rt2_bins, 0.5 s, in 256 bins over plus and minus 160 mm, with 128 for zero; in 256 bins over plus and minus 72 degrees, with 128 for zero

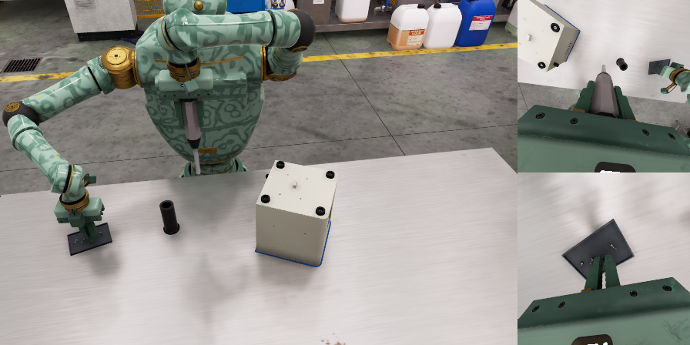R 486 -330 791, 0 0 -100, -1 100 0, 7. L 475 -6 1148, -1 0 -100, -1 -100 0, 33. Base. Camera 1255 89 1667, -75 6 -66, 8 100 0

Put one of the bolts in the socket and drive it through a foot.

0 128 128 128 128 128 128 235 144 203 162 128 128 123 201 128 128 128
